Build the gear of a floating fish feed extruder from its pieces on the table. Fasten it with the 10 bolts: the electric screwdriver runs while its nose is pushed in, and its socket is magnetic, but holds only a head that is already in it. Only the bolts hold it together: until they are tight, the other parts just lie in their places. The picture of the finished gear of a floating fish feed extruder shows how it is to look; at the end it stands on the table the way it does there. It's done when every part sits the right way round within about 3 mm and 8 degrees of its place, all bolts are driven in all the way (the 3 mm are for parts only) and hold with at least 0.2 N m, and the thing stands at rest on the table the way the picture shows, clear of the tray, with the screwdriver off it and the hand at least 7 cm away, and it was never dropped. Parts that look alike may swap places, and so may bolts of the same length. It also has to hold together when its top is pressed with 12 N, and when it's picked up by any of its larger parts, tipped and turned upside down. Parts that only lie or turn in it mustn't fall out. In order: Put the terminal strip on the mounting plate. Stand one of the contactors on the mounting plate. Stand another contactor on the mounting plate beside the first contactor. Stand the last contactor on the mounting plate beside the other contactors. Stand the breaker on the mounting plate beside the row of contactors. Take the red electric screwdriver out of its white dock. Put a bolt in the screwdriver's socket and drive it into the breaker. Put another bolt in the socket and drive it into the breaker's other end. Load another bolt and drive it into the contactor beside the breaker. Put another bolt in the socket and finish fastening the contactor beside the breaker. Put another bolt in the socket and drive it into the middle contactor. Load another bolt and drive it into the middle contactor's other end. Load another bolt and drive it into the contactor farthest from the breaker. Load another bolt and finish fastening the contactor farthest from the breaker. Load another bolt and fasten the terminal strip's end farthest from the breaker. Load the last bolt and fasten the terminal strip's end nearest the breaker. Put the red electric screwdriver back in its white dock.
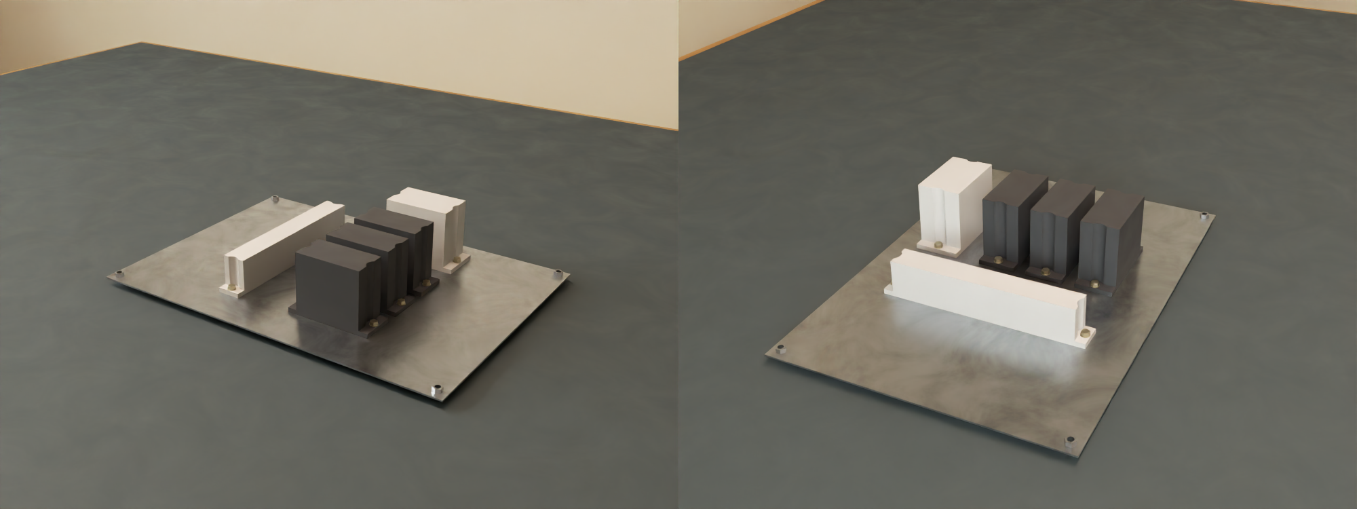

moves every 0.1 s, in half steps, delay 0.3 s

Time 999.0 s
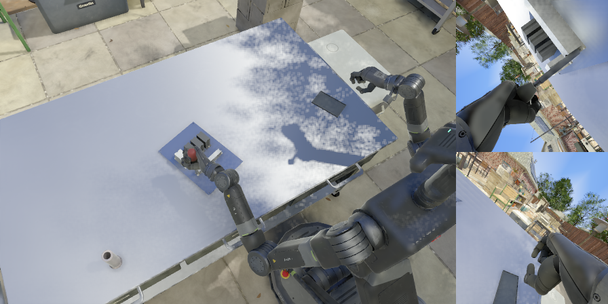C560 R645744478472591530435459564005t517532606i518562608m506544574r490541566l479539560e715770419 L465770399401515500498491400000t535437603i520464569m506465569r491469565l478470562e547781311

hold
L498510499
hold
L500510500
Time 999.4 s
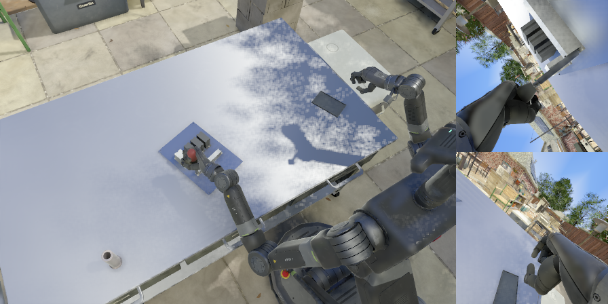C560 R645744477472591530435459564005t517532606i518562608m506544574r490541566l479539560e715770419 L465771399401515501498491400000t535437603i520464569m506465569r491469565l478470562e547781311

hold
L500510500i501492488
hold
L500510500l500489485
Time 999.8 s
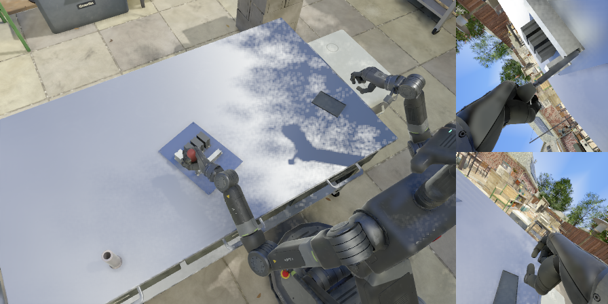C560 R645744477472591530435459564005t517532606i518562608m506544574r490541566l479539560e715770419 L464771399401516501498491400000t535437603i520464569m506465569r491469565l478470562e547781311

hold
hold
L500510500
hold
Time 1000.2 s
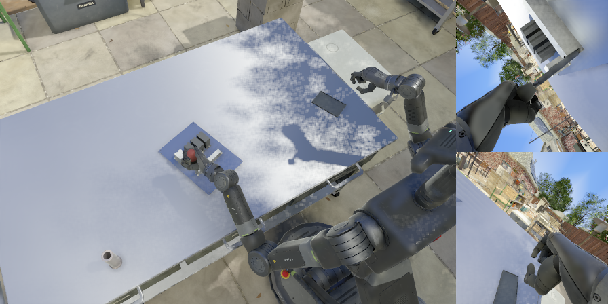C560 R645744477472591530435459564005t517532606i518562608m506544574r490541566l479539560e715770419 L464771399401516501498491400000t535437603i520464569m506465569r491469565l478470562e547781311

hold
L500510500
hold
L500512500
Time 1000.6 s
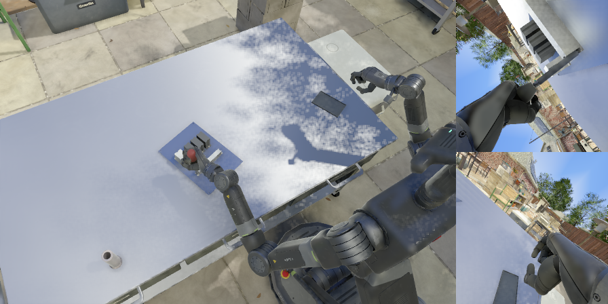C560 R645744477472591530435459564005t517532606i518562608m506544574r490541566l479539560e715770419 L464771399401516501498491400000t535437603i520464569m506465569r491469565l478470562e547781311

hold
hold
hold
Lm499489490
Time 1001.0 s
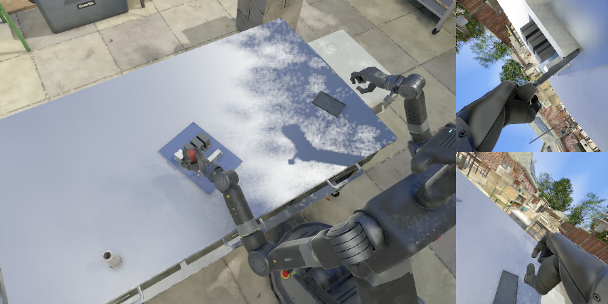C560 R645743477472591530435459564005t517532606i518562608m506544574r490541566l479539560e715770419 L464771399401516501498491400000t535437603i520464569m506465569r491469565l478470562e547781311

hold
hold
L500510500
hold
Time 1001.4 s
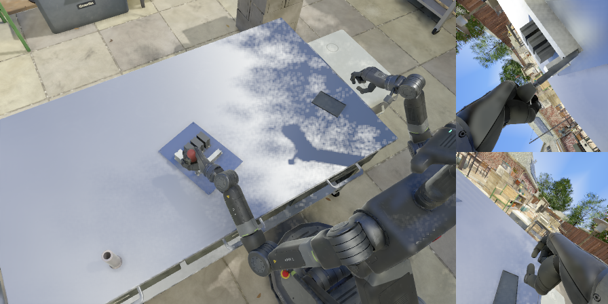C560 R645744477472591530435459564005t517532606i518562608m506544574r490541566l479539560e715770419 L464772399401516501498491400000t535437603i520464569m505465569r491469565l478470562e547781311

hold
L500512500
hold
Li500493487m500488491
